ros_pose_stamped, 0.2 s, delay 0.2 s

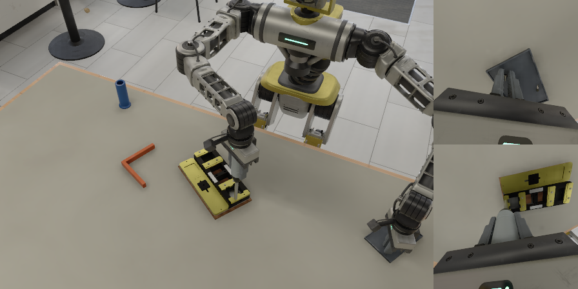R 516 -7 942, 0 0 -100, -50 -87 0, 38. L 458 447 777, 0 0 -100, -94 -34 0, 10. Base. Camera 1163 249 1799, -61 -30 -74, -45 89 0
right_pose: {position: {x: 0.5156, y: -0.0074, z: 0.9421}, orientation: {x: 0.966, y: -0.259, z: 0.003, w: 0.001}}
right_gripper: {position: 0.0376}
left_pose: {position: {x: 0.4576, y: 0.4471, z: 0.7766}, orientation: {x: -0.817, y: 0.576, z: -0.001, w: 0.000}}
left_gripper: {position: 0.0099}
base: {forward: 0.0000, left: 0.0000, turn_left: 0.000}

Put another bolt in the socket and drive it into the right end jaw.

right_pose: {position: {x: 0.5157, y: -0.0075, z: 0.9345}, orientation: {x: 0.966, y: -0.259, z: 0.001, w: -0.001}}
right_gripper: {position: 0.0276}
left_pose: {position: {x: 0.4543, y: 0.4589, z: 0.7762}, orientation: {x: -0.817, y: 0.576, z: 0.000, w: -0.001}}
left_gripper: {position: 0.0100}
